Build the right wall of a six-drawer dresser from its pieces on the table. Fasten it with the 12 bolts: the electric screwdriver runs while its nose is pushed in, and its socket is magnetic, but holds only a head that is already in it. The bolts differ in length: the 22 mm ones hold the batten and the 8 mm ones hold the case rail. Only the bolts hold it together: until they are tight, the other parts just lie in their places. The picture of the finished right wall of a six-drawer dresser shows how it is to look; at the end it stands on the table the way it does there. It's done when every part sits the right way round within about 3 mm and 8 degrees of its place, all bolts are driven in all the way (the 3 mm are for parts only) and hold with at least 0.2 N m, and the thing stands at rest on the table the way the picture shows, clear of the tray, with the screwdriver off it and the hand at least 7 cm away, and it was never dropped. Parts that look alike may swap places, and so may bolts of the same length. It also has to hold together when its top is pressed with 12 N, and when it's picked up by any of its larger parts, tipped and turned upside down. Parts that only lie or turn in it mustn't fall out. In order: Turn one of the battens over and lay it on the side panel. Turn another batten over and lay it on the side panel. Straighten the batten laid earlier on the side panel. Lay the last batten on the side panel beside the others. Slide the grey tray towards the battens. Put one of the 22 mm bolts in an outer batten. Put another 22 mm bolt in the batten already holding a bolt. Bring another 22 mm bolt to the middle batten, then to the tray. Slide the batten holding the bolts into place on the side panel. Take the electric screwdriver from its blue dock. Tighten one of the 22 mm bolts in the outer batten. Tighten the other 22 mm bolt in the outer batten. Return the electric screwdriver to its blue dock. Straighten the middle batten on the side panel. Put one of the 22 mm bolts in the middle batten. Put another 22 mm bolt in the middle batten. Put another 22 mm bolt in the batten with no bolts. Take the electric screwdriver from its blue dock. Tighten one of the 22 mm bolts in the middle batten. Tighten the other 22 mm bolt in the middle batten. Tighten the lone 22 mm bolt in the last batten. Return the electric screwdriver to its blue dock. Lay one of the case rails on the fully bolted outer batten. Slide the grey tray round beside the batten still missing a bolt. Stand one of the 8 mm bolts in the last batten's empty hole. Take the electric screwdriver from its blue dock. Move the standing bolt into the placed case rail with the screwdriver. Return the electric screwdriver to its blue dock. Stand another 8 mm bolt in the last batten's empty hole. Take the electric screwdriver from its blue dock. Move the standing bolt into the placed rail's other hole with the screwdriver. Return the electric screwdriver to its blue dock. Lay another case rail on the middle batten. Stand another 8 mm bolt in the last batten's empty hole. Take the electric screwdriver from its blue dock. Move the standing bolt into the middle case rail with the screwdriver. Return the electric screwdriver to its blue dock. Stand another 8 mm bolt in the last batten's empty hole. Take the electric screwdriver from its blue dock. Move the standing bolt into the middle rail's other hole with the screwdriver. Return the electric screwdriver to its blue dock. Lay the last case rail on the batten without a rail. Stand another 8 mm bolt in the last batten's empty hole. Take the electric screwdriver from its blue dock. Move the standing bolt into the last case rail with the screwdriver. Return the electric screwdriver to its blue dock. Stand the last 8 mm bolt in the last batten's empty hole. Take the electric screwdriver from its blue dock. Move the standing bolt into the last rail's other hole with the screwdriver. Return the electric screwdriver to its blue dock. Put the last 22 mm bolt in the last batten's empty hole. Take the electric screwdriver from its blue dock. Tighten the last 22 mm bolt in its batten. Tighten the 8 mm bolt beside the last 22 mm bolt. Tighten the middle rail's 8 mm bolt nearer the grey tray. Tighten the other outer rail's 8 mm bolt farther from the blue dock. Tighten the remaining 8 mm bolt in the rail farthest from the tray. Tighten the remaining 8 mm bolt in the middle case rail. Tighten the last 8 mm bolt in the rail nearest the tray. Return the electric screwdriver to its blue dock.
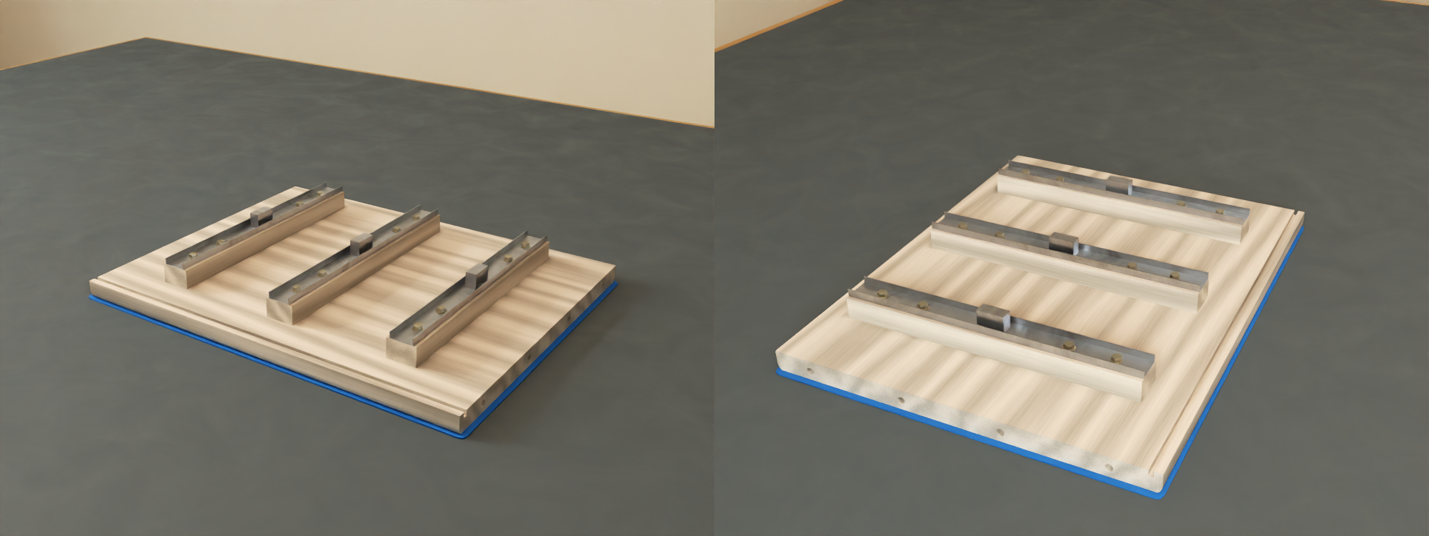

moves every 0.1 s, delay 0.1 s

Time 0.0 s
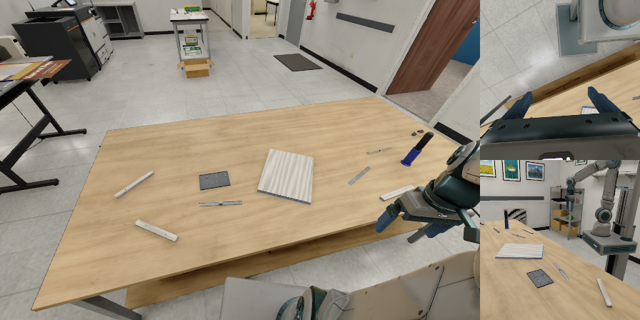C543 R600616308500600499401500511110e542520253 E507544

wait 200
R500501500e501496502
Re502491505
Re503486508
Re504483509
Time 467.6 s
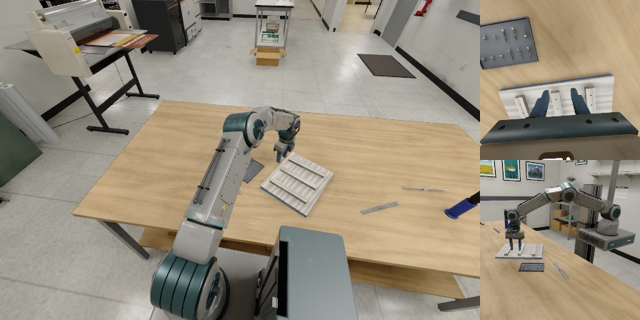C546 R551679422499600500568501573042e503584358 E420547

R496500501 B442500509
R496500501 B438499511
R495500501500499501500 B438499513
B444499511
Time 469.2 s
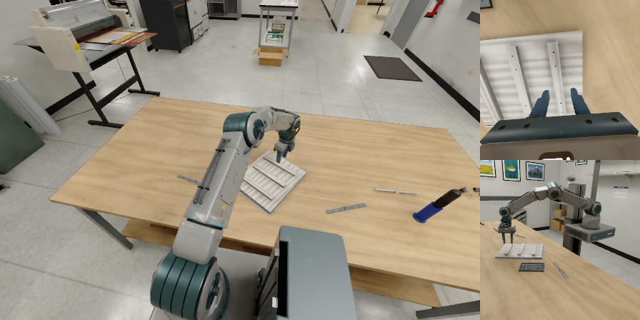C546 R551679421499600499568501573042e501584359 E420547

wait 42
R500501500
R499503499
R498507499500499500500
R497511500500498500500
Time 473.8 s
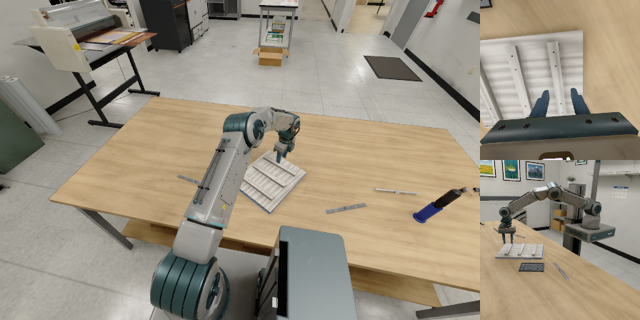C546 R551680421499600499568501573042e501584359 E420547

R497515500500498500500
R498517499500498500500
R499517499
R500514499
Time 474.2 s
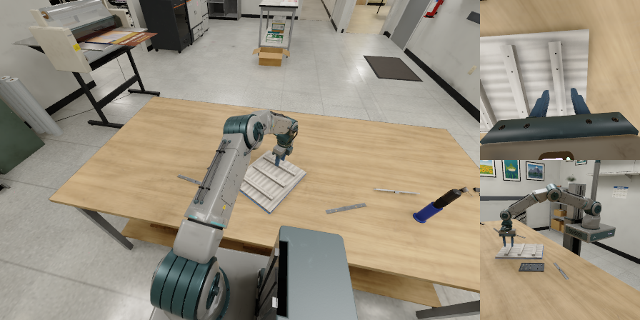C546 R550686421499600499566501575042e501587360 E420547

R500511499
R500508499
R500506500
hold
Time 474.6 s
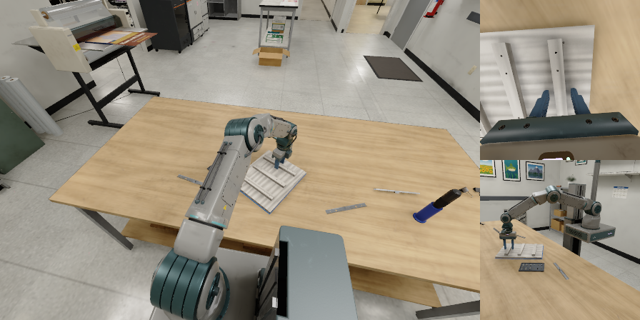C546 R550691421499600499566501575042e502590360 E420547

hold
hold
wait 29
R500500499500500500460
R500500499500500500460
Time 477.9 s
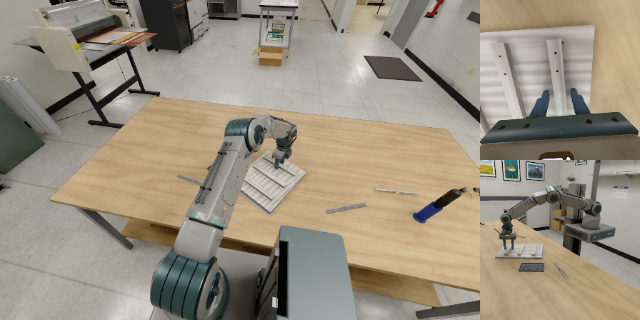C546 R550691421499600499566501575042e502590360 E420547

R500500500500500500460
hold
hold
hold
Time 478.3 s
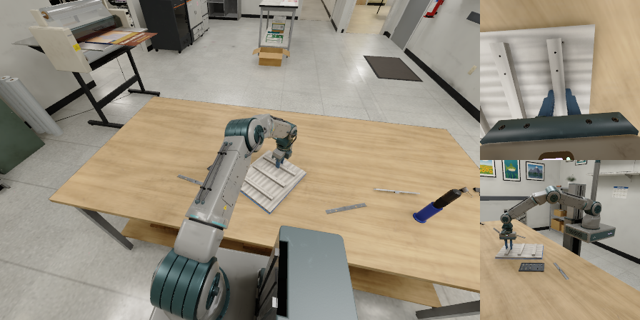C546 R550691421499600499566501575020e502590360 E420547

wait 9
R500499500
R500498499
hold
R500498500
R500498500
hold
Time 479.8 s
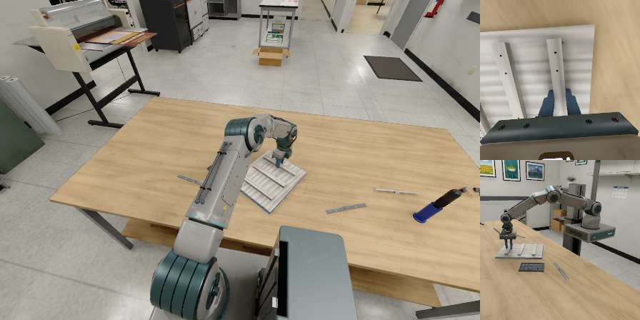C546 R550690421499600499566501575020e502590360 E420547

R500498499
R500498500
R500497500
R500498500
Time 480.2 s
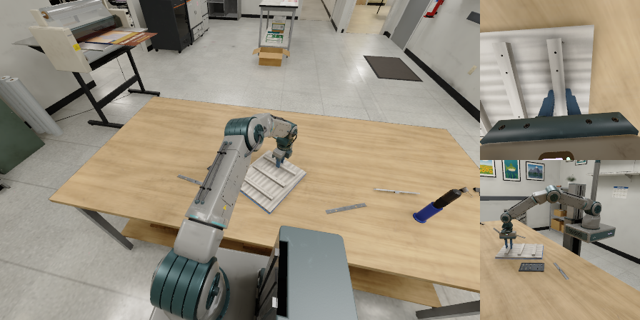C546 R550690421499600499566501575020e502589360 E420547

R500498500
hold
R500499500
R500499500
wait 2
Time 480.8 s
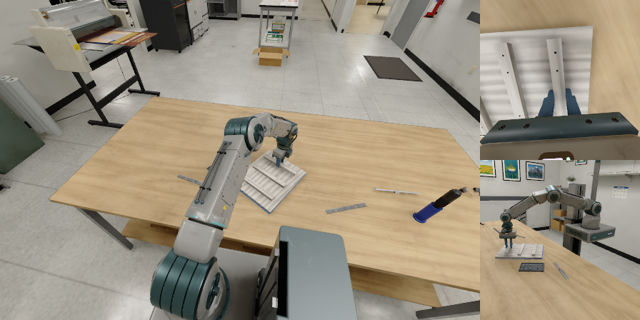C546 R550689421499600499566501575020e502589360 E420547

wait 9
R500497500
R501491501
R501485501501501500500
R501483502501502501500
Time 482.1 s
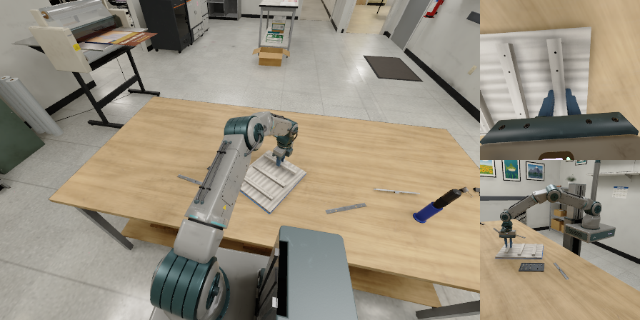C546 R550686421499600500566501575020e501587360 E420547

R501487502
R502497502
R501505501500501500500
R500508500
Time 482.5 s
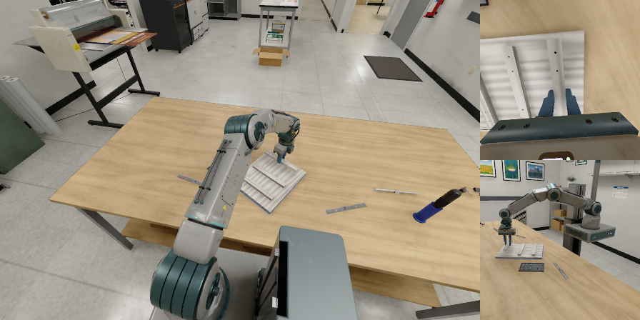C546 R551684422498600500568501573020e502587359 E420547

R500507500
hold
R500501500
hold
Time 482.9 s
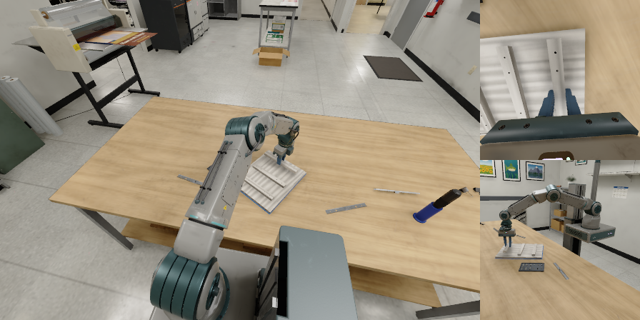C546 R551686422499600500568501573020e502588360 E420547

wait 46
R499502499
R499503499
R499505499
R500504500499500499500
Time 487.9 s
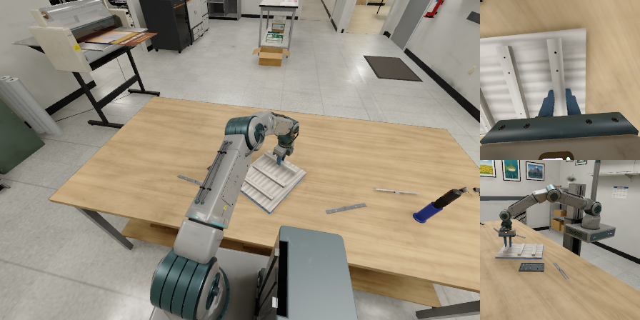C546 R551686422499600500568501573020e502588360 E420547

R500504499
R500504499
R500504499
R500504500
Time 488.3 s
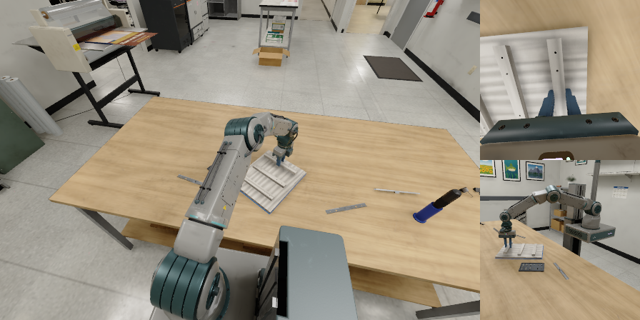C546 R551688421499600499568501573020e502590360 E420547

R500503500
R500503500
R500502500
R500502500
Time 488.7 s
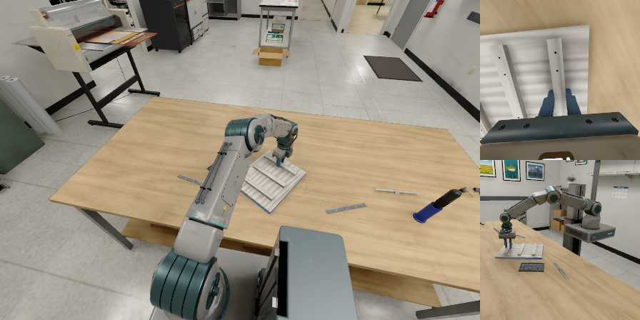C546 R551690421499600499568501573020e502591361 E420547

R500502500
R500502500
R500503500
R500503500
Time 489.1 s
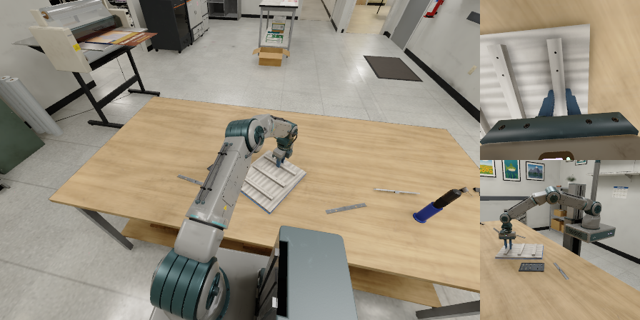C546 R551691421499600499568501573020e502591361 E420547

R500503500
R500503500
hold
R500500500
hold
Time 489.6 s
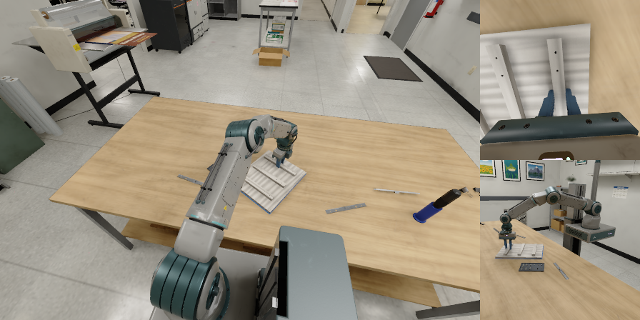C546 R551691422499600499568501573020e502592361 E420547

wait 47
R500501500
R500502500
hold
R500503500
hold
R500502499
R500502500
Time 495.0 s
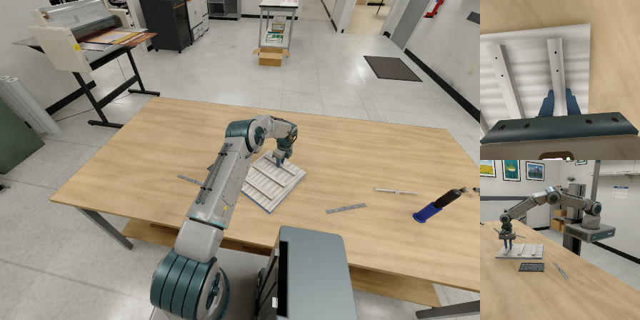C546 R551691422500600500568501573020e502592361 E420547

hold
hold
hold
hold
R501502500
hold
R500502500
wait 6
Re497502502
hold
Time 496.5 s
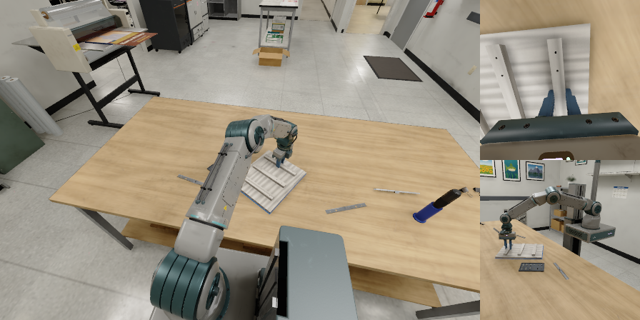C546 R551691422499600500568501573020e502592361 E420547

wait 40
R500501500
hold
R500502500
hold
hold
R501501499
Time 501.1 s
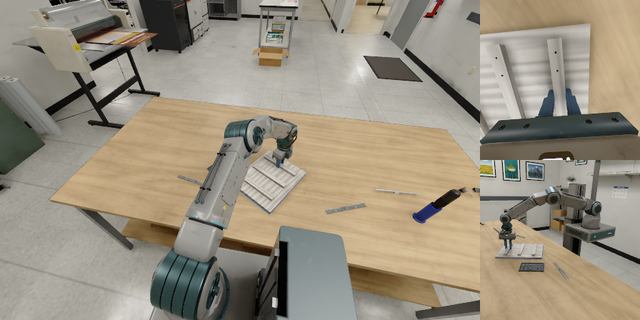C546 R551692422499600500568501573020e501592361 E420547

R501502500
hold
R500501500
hold
R500502500
